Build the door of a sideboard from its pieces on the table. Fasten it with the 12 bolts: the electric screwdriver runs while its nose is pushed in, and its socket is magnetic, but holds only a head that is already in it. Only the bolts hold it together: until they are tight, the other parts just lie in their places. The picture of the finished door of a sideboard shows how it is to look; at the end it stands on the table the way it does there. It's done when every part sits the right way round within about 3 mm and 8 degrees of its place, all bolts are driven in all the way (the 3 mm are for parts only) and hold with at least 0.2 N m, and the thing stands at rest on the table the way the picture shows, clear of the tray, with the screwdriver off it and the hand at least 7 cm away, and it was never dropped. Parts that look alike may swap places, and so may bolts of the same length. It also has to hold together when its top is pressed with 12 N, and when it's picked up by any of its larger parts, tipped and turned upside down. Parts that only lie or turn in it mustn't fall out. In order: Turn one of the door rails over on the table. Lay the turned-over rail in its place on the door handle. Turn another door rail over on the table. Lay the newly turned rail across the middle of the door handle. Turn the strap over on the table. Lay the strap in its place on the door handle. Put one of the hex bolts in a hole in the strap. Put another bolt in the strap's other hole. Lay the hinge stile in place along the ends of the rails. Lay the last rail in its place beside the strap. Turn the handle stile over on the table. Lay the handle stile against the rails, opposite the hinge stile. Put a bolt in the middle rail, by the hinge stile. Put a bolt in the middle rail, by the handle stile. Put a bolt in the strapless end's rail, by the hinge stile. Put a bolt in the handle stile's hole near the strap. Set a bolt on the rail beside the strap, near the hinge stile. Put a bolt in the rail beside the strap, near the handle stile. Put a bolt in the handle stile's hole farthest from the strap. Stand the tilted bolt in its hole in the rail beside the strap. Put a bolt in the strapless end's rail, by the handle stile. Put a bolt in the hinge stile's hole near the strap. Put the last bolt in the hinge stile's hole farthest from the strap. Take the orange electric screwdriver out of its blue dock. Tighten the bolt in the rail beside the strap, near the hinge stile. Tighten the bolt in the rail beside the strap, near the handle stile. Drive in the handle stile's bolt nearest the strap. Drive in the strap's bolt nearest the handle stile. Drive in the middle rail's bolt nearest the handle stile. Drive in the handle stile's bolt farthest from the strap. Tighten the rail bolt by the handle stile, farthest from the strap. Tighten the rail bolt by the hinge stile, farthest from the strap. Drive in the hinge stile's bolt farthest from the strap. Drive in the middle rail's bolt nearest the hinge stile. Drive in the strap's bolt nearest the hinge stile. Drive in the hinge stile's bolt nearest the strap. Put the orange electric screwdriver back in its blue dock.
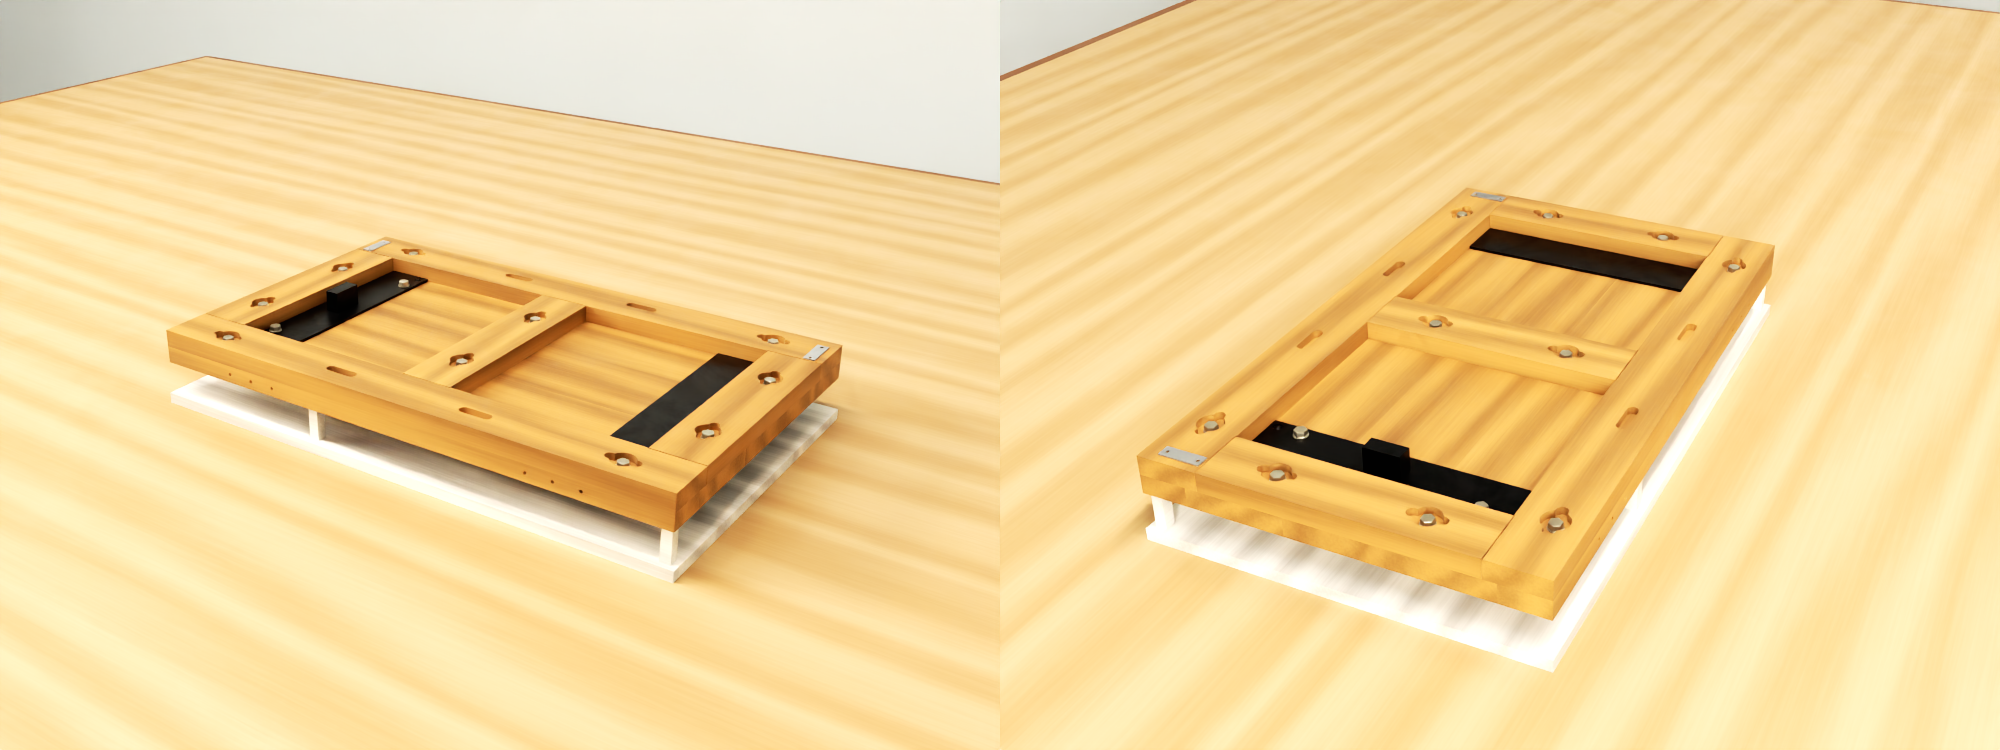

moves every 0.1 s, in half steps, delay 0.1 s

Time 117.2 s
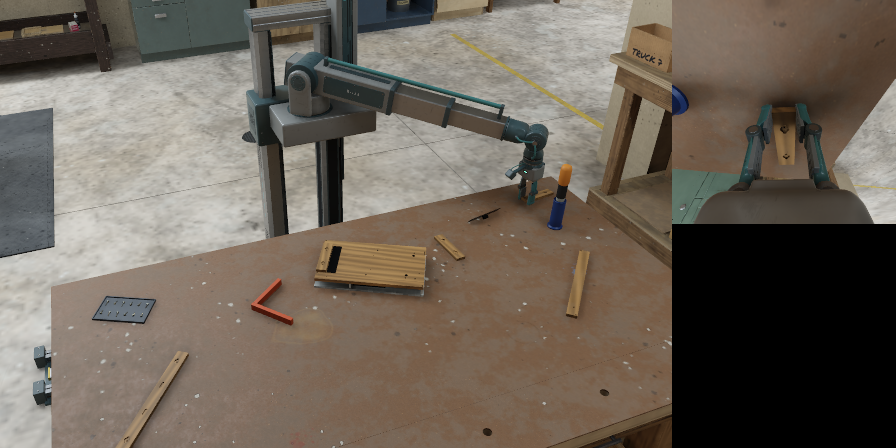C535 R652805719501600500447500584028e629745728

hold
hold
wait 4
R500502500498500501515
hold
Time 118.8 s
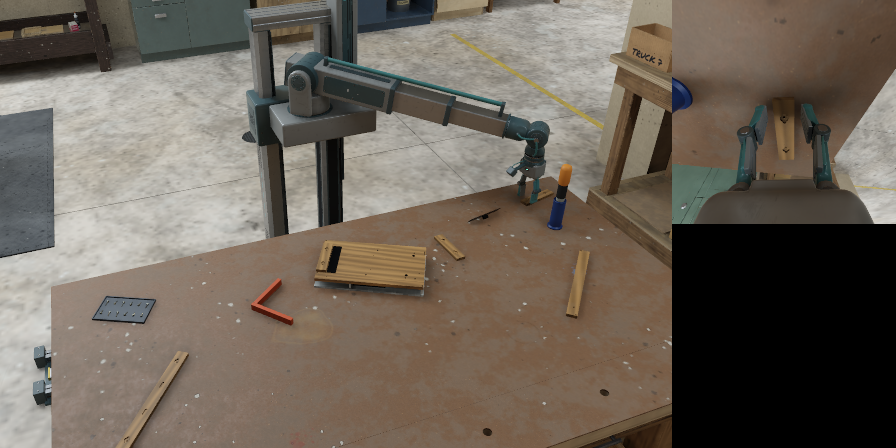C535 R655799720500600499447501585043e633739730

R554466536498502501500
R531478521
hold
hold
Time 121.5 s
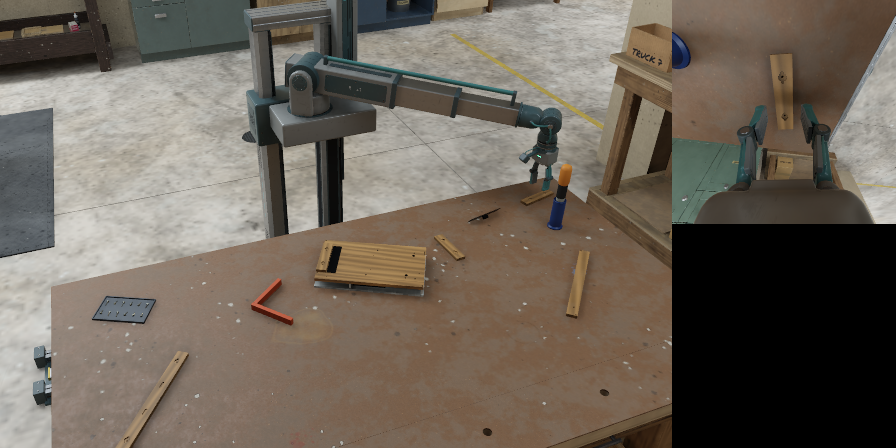C535 R664794726500600499447501585043e640735735

R503548497
R502552499502496499500
R498546501
R498536501
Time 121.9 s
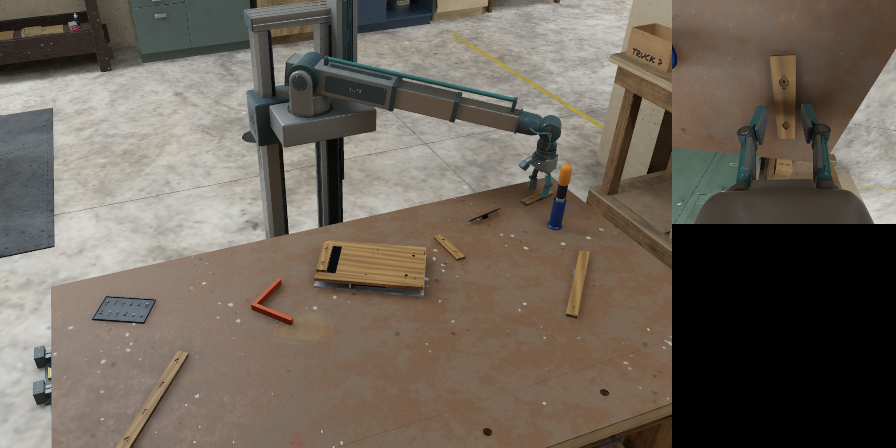C535 R664801726500600499446501584043e641741734

R500524503
hold
hold
hold
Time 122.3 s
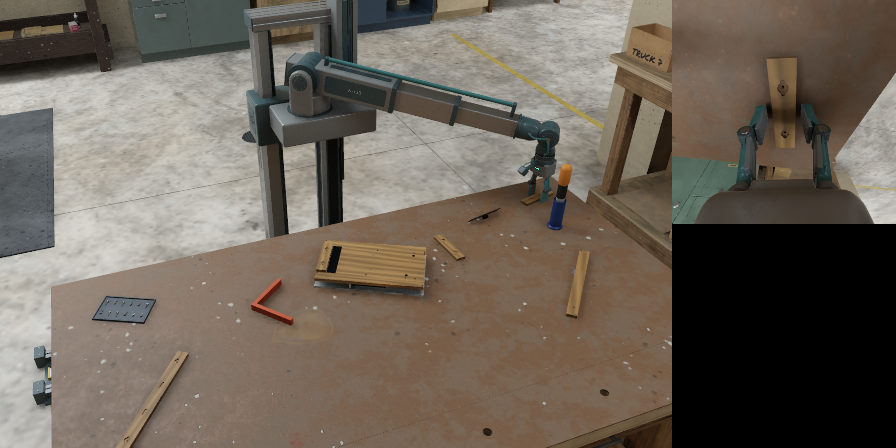C535 R664805726500600499446501584043e640745734

R500500500500500500477
hold
hold
hold
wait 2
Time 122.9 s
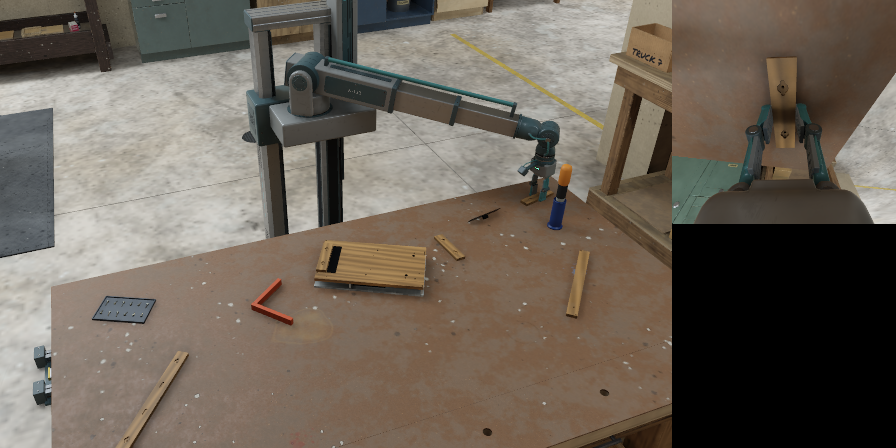C535 R664805726500600499446501584028e640745734

hold
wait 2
R500500500500500500490
hold
hold
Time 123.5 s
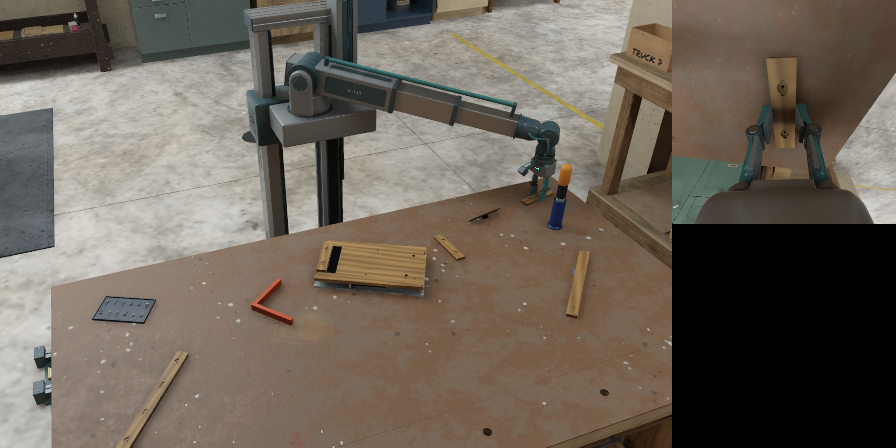C535 R664805726500600499446501584028e640745734

hold
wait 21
R500488500
R500466497
R491446492500504500500
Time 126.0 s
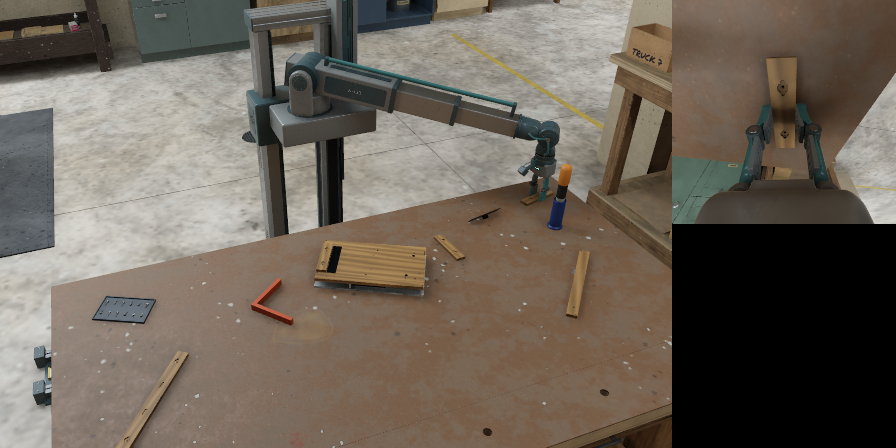C535 R664805726500600499446501584028e640745734

R472436482500512500500
R445446466500524500500
R422466448500536500500
R405484434500544500500
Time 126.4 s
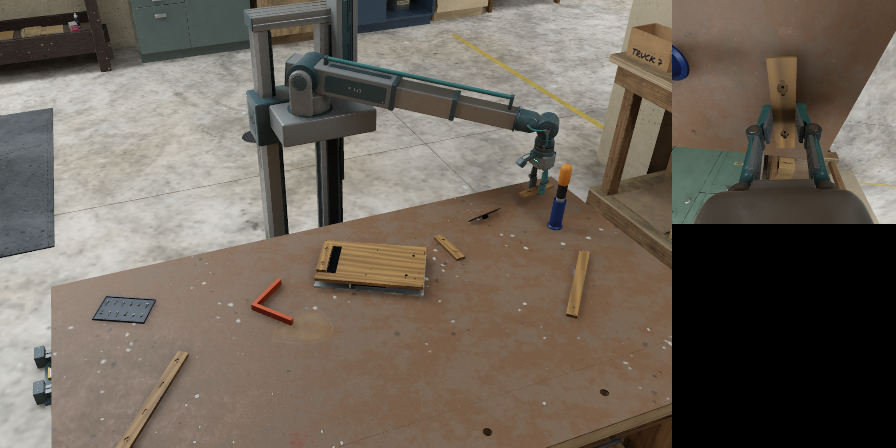C535 R660795723500600499451501587028e637737732

R395494429500546500500
R391496430500548500500
R391494433500548500500
R389494434500548500500
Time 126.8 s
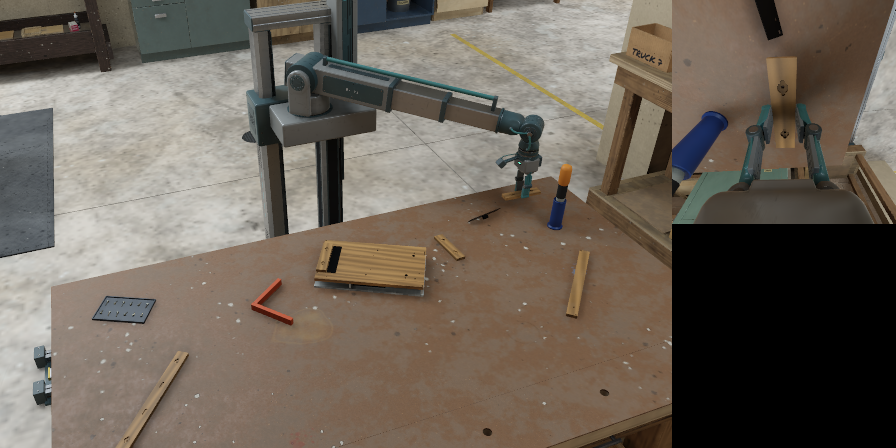C535 R641793711501600500479501598028e616734720

R391494433501546502500
R389494431501546502500
R394494430501548502500
R395494429498548501500
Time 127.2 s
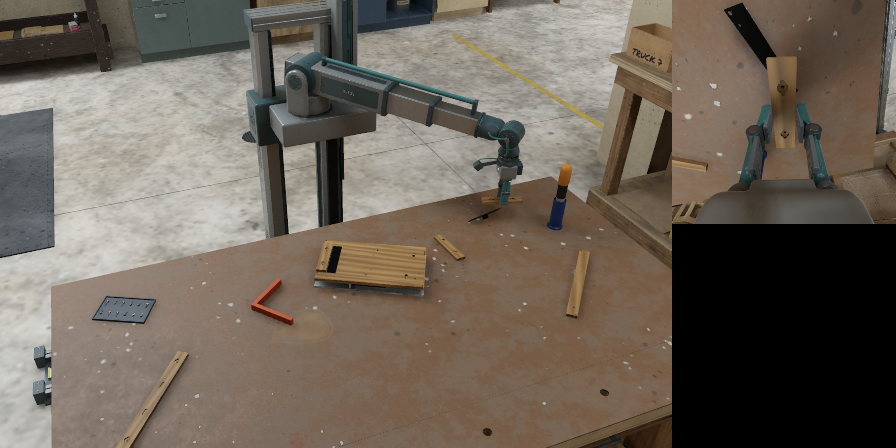C535 R625792701501600500503500600028e603734713

R396494431498548501500
R398494429498546501500
R397494428500548500500
R394492428500548500500
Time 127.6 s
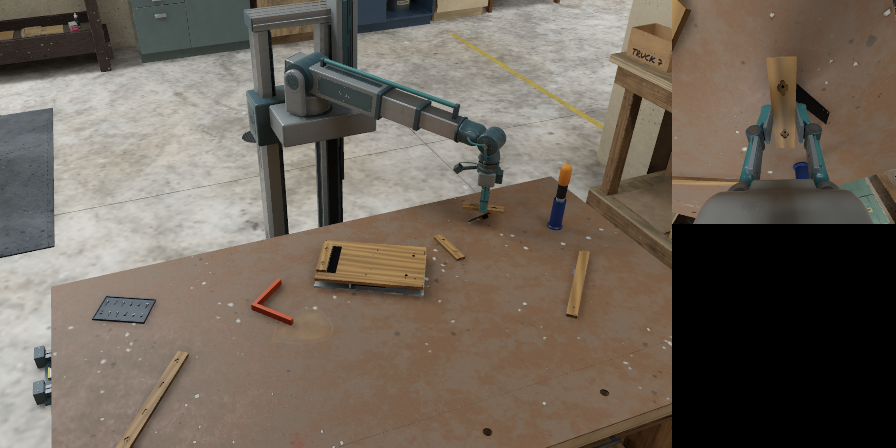C535 R607791689501600500530500595028e587733704

R392490429500548500500
R392488429498548501500
R394490430498548501500
R392492432498548501500
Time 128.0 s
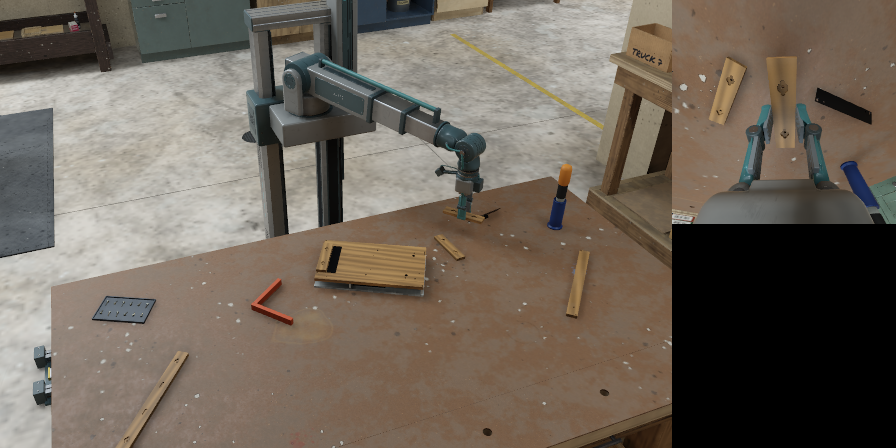C535 R589790676501600500556499583028e570731694

R393494433500546500500
R392496434500546500500
R395498435501546502500
R393498436500548503500
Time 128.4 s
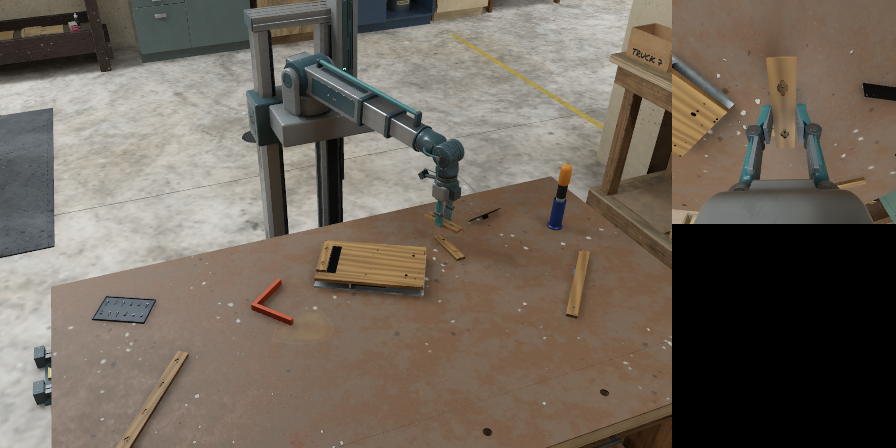C535 R571789665501600500576499564028e555730684

R391494433500548503500
R389490431498548501500
R391486430500548500500
R394486430500548500500
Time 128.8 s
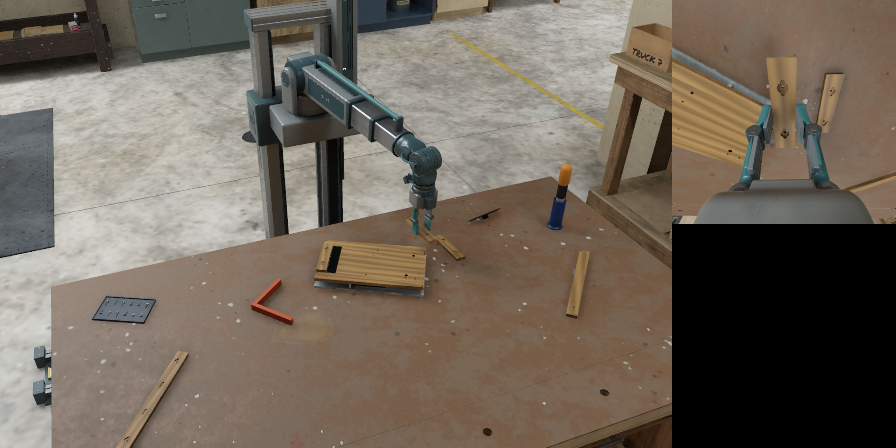C535 R553788654500600500591500541028e539729675

R394486430500548500500
R394488430498546501500
R394490430498546501500
R400496435498544501500
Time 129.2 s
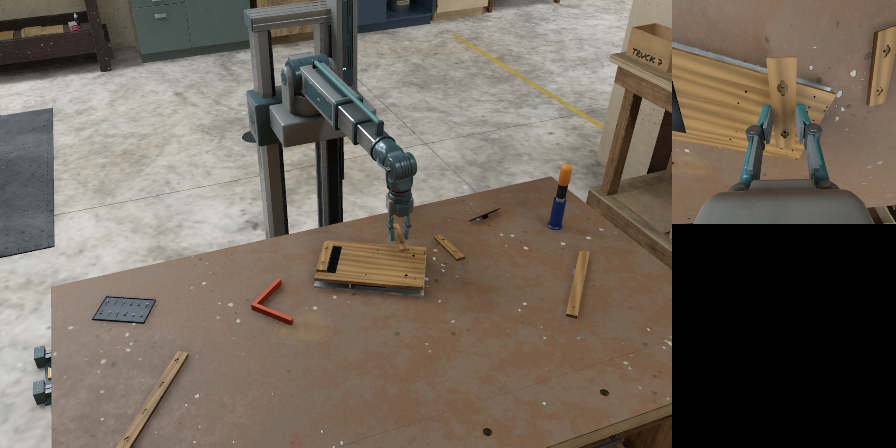C535 R534785642501600500599499513028e524727665

R413508440500540500500
R436522455500532500500
R461538470501520502500
R483536486
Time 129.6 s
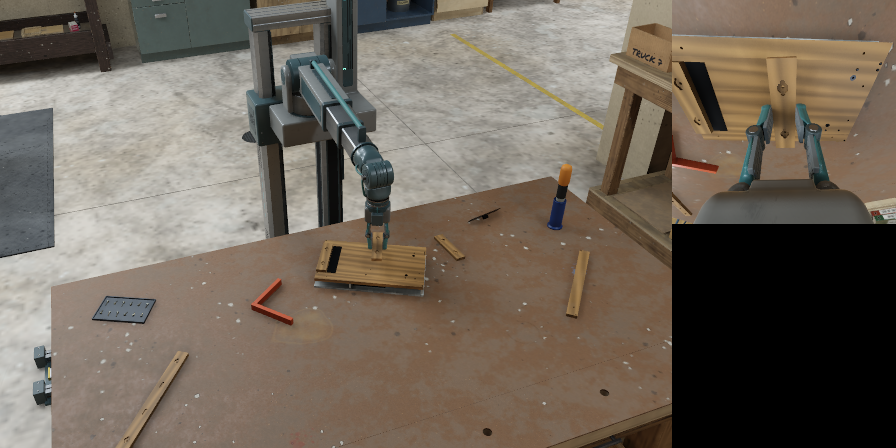C535 R519786632501600499599499489028e511728655

R495524494
hold
hold
hold
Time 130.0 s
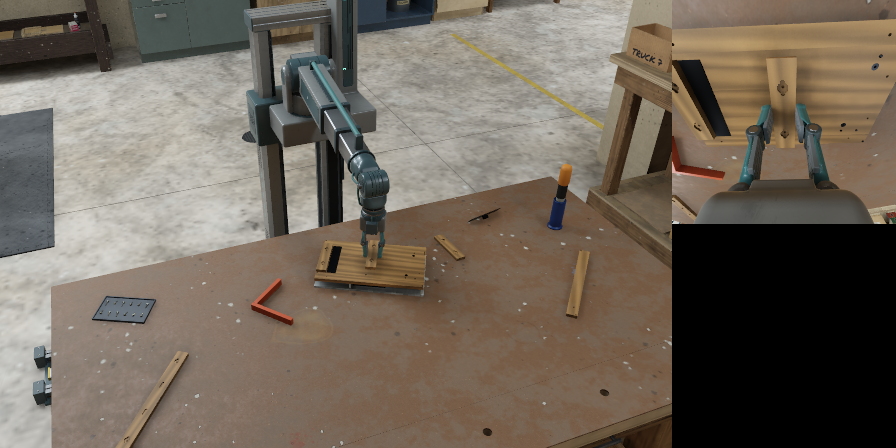C535 R517791630500600500599500485028e510732653

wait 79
R497502500
R496510498
R495516497
R497520497
R500518497501500502500
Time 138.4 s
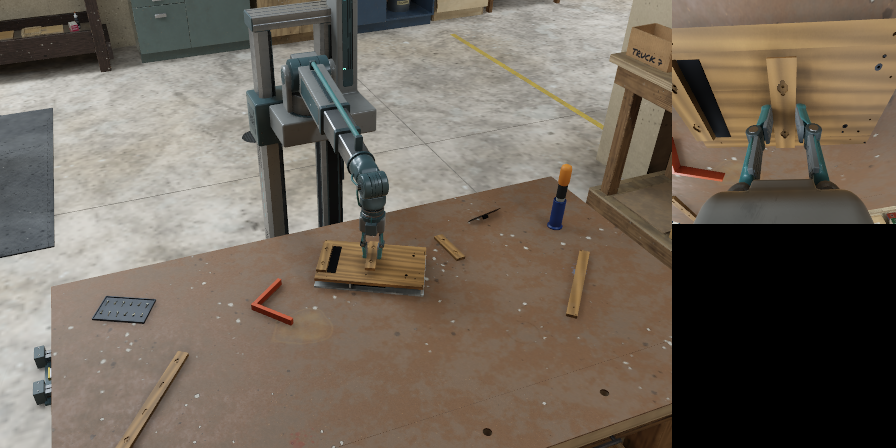C535 R517792630500600500599500485028e509733653

R502514499
R502512499
hold
R498506501
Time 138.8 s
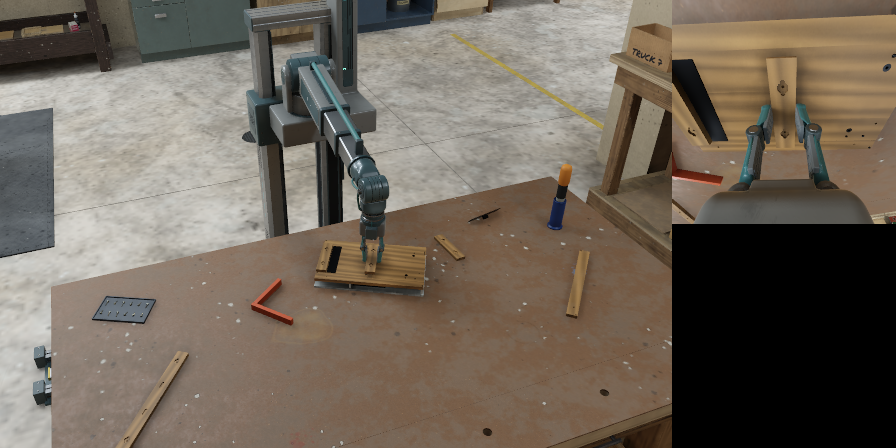C535 R517795629500600500599501485028e510736652

R500504503
R500506503
R500506500
R500506500
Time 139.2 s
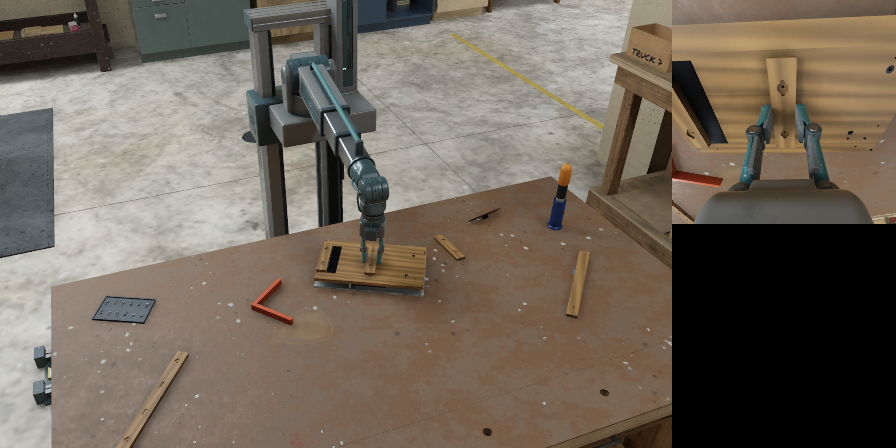C535 R517796630500600500599500485028e510737653

hold
hold
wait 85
R500502500502500499515
R500502500502500499513
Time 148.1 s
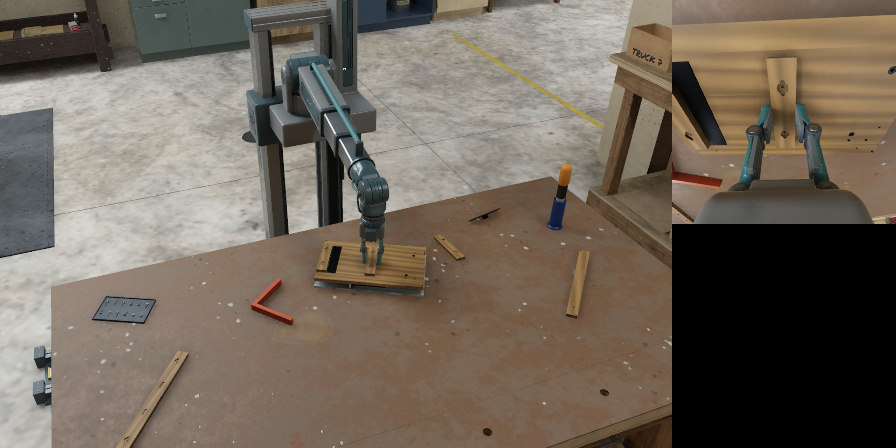C535 R516796629500600500599501485028e510737653

hold
R500502500500500500500
hold
hold
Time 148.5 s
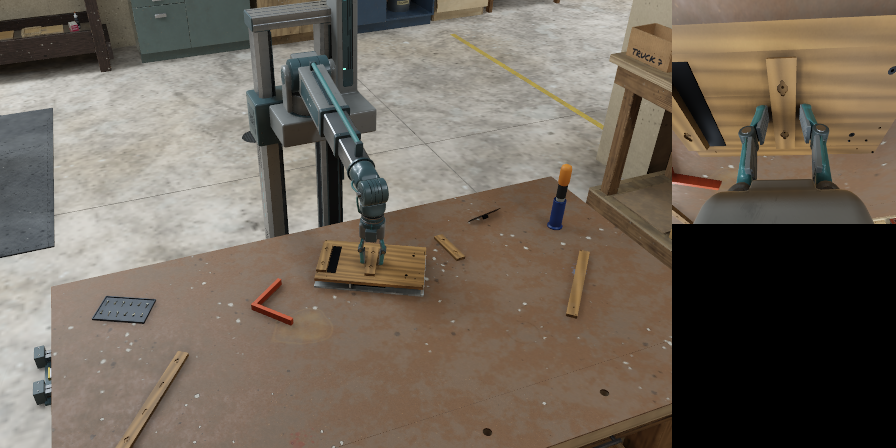C535 R517797629500600501599500485041e510737652

R500492500
R500472500
R500454500
R500444500
